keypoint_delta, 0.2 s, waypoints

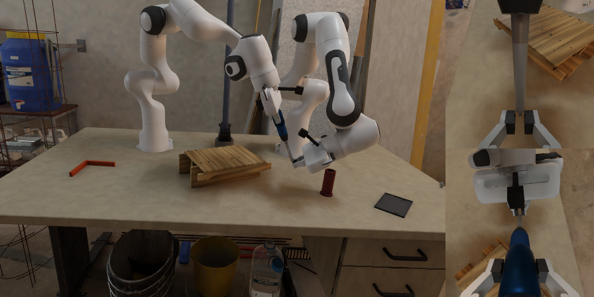R 201 222 967, 41 91 -7, -25 4 -97, 36. L 280 381 954, -84 52 15, 17 0 99, 10. Camera 515, 2 33 94, 100 -5 0

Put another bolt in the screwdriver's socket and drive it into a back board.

R497494500497500491502500509 L523490495498497501498497501
